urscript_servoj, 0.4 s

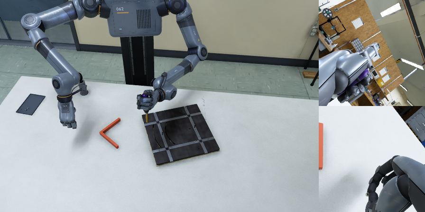R joints 46 79 -69 110 55 -54 51, 559 -313 93, -22 -7 -97, 97 3 -23, 0, tips 17 40 107, 24 50 109, 6 44 68, -13 41 60. L joints 16 29 -41 102 34 16 88, 587 -17 276, 10 -96 26, -97 -16 -20, 0, tips 69 -94 79, 25 -46 84, 6 -35 71, -13 -37 71. Torso joints 658. Base. Camera 1411 43 1087, -69 5 -73, 7 100 0
servoj([0.8066, 1.3721, -1.1996, 1.9286, 0.9616, -0.9369, 0.8985]) # right
rq_move(255) # right
set_thumb([0.017, 0.040, 0.107]) # right
set_index([0.024, 0.050, 0.109]) # right
set_middle([0.006, 0.044, 0.068]) # right
set_ring([-0.013, 0.041, 0.060]) # right
servoj([0.2763, 0.4983, -0.7079, 1.7760, 0.5877, 0.2724, 1.5319]) # left
rq_move(255) # left
set_thumb([0.069, -0.094, 0.079]) # left
set_index([0.025, -0.046, 0.084]) # left
set_middle([0.006, -0.035, 0.071]) # left
set_ring([-0.013, -0.037, 0.071]) # left
set_torso([0.658])
set_base([0.000, 0.000, 0.0000])

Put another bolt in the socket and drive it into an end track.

servoj([0.7800, 1.3863, -1.1221, 1.9188, 1.2343, -0.9528, 1.0446]) # right
set_thumb([0.019, 0.043, 0.105]) # right
set_index([0.024, 0.046, 0.107]) # right
servoj([0.2609, 0.4879, -0.7343, 1.8375, 0.5701, 0.2402, 1.5199]) # left
set_thumb([0.067, -0.095, 0.079]) # left
set_index([0.025, -0.046, 0.082]) # left
set_middle([0.006, -0.036, 0.068]) # left
set_ring([-0.013, -0.038, 0.068]) # left
set_base([0.000, 0.000, 0.0002])
